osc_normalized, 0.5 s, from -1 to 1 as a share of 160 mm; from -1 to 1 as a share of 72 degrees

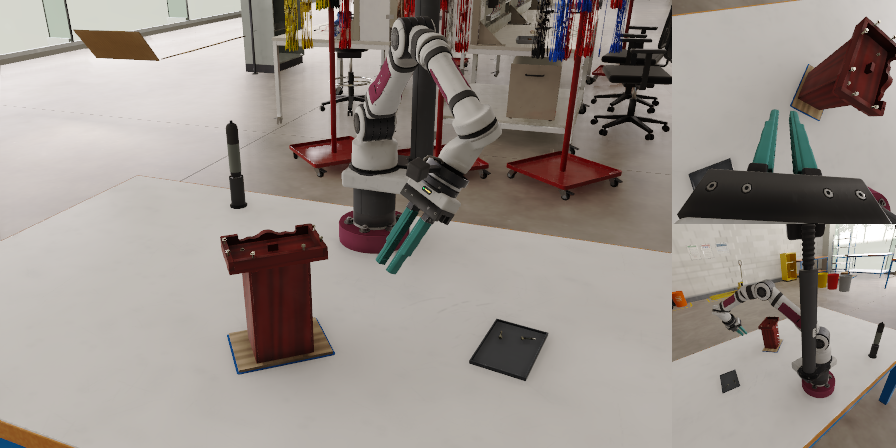R 459 192 198, 32 -44 -84, -48 -84 25, 15. Camera 1274 463 649, -83 -37 -41, -40 92 -2

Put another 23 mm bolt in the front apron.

[-0.373, 0.477, -0.385, 0.127, 0.216, 0.184, 0.73]
